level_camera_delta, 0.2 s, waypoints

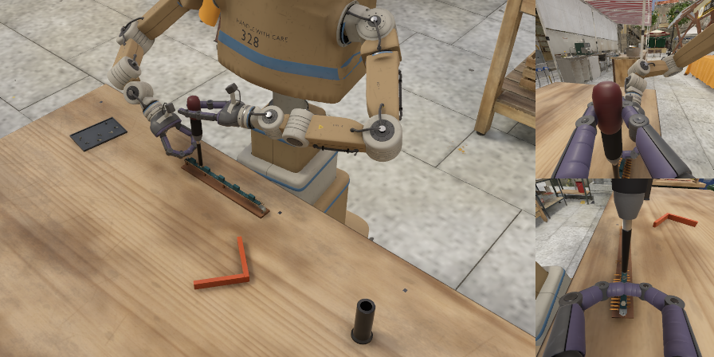R -231 1121 1346, 64 50 -58, -67 0 -74, 0, tips 0 -7 129, 0 4 129. L -205 949 1345, -88 8 46, 46 -2 89, 13, tips 0 -7 150, 0 -37 157. Base. Camera 1178, -1 67 74, 100 1 0

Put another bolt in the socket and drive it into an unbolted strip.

R500500500t500501499i500497497 L500501500500500500487t505451460i495562483
